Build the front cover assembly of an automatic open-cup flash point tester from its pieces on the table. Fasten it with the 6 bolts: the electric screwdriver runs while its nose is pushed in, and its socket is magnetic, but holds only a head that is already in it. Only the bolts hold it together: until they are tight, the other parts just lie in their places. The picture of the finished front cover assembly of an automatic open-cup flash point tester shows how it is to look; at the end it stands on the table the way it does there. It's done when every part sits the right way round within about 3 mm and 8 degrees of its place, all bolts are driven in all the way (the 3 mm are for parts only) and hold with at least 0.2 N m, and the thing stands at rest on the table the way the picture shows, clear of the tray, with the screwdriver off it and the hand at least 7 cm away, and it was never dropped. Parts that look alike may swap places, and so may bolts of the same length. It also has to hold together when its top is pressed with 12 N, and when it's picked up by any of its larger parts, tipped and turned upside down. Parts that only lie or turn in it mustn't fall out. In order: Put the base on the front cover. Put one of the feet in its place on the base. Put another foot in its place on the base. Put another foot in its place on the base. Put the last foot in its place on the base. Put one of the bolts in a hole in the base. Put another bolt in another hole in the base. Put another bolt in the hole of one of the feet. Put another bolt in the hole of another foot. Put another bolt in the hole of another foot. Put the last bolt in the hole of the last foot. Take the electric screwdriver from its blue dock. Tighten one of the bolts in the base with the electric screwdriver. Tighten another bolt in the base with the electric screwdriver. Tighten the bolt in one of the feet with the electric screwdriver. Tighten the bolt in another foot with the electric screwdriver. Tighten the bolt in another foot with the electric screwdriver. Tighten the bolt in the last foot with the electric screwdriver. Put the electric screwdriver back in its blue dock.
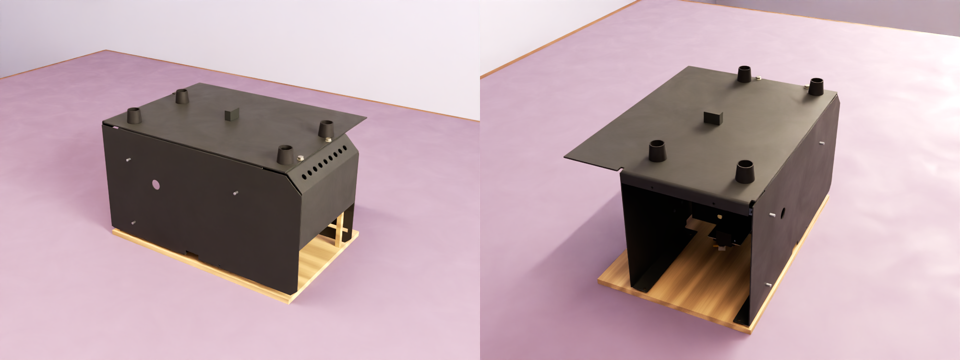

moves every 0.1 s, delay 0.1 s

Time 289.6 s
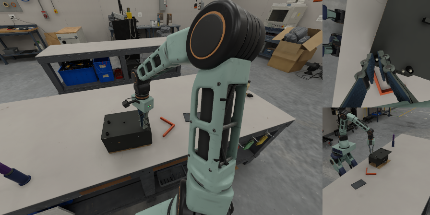C540 R475626363495600494427500568011e524512305

hold
hold
R500499500
R500494500
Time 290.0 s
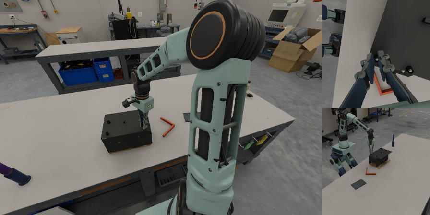C540 R475626363495600494427500568011e524512305

R502487502500501500504
R513485508500507499500
R526488516500514498509
R535496524499520498500
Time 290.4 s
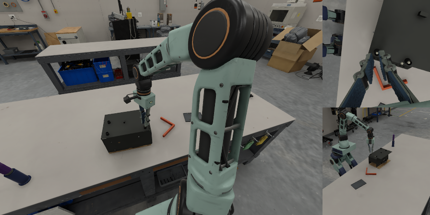C540 R479621365495600494432501573017e524511303

R539503529499524499500
R541510531500525498500
R541515529500524498500
R541521528500524498500
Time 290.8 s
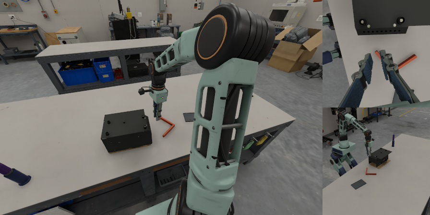C540 R499624379496600495465503594020e529514308

R541524527501523498505
R540525527501522498500
R541525526501523499500
R541525526501523499497
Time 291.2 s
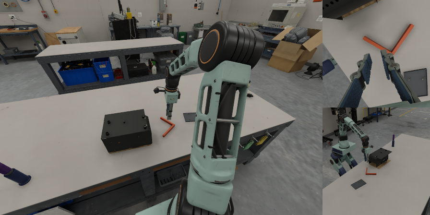C540 R514633389496600496495504600025e533519315

R540524525501523498500
R539524526501523498500
R538524526501523498500
R538523526501523498500
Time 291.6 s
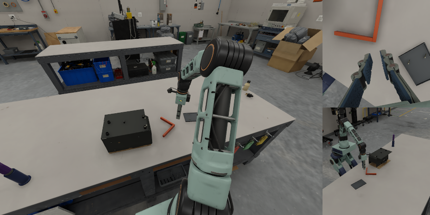C540 R532644399497600497530504595022e537527325

R538521527502522498500
R537521526502521498500
R534520524501520499500
R526520519501515499500
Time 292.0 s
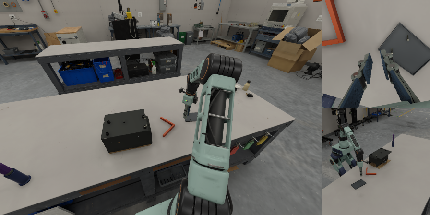C540 R550655411498600499562502578022e543541336

R518519512501511499500
R509516506501506499500
R504512503
R501507501
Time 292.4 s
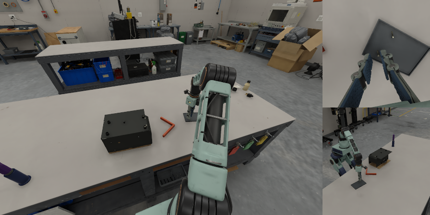C540 R555661415499600499570501571022e544547339

hold
hold
hold
hold
